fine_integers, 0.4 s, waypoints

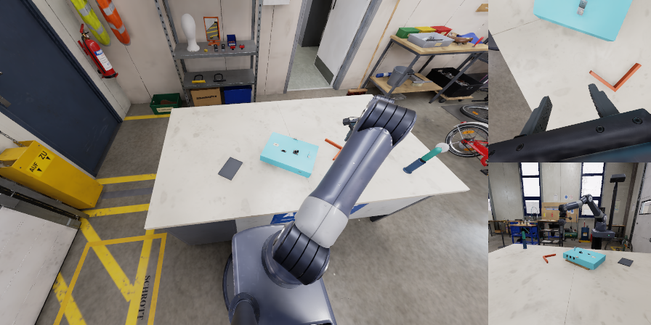R 509 -445 237, 0 -4 -100, 100 4 0, 62. Base. Head -6 54. Camera 14 144 843, 58 -6 -81, -10 -99 0
50938,-44481,23711,21627,22413,-381,6226,0,0,0,-1031,9414

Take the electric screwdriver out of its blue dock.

45292,-55034,27046,22077,22352,26,6226,0,-1,0,-1036,9412
